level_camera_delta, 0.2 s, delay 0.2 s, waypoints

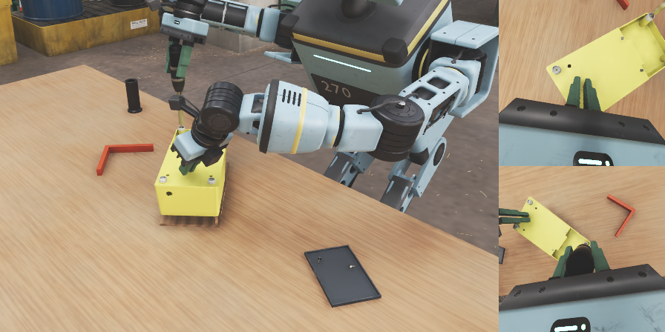R -173 386 1101, -24 94 -26, -73 0 69, 32. L -129 523 885, -39 83 40, 71 0 70, 8. Base. Camera 656, 0 51 86, 100 0 0

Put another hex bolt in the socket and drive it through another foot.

R500504501500500500468 L500500500500499499501 B500500500
